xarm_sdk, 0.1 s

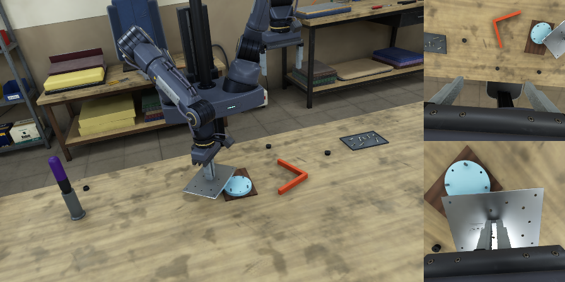R 569 -131 78, -1 1 -100, 77 -64 -1, 8. L 455 172 350, 0 0 -100, 0 -100 0, 110. Base. Camera 1398 -246 688, -85 14 -50, 23 97 -12
right.set_servo_cartesian([568.7, -131.3, 78.5, -179.5, -0.1, 50.3])
right.set_gripper_position(58)
left.set_servo_cartesian([454.8, 171.8, 349.7, -179.9, 0.2, 0.0])
left.set_gripper_position(850)
base.move(0.0, 0.0, 0.0)

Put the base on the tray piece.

right.set_servo_cartesian([564.0, -108.9, 80.7, -179.5, 0.0, 59.3])
right.set_gripper_position(3)
left.set_servo_cartesian([454.8, 171.9, 349.7, -179.9, 0.2, 0.0])
base.move(0.1, 0.0, 0.0)
